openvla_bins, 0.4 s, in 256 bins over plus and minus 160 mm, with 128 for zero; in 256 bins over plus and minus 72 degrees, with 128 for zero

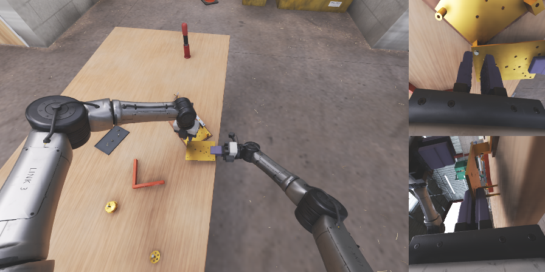R 39 68 733, -100 -3 1, 0 50 87, 3. L -72 0 713, 0 51 86, 95 26 -16, 16. Base. Head 8 60. Camera 708, 0 -50 -87

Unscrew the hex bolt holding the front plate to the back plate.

128 128 128 128 128 128 0 128 128 128 128 128 128 44 128 128 128 128 128
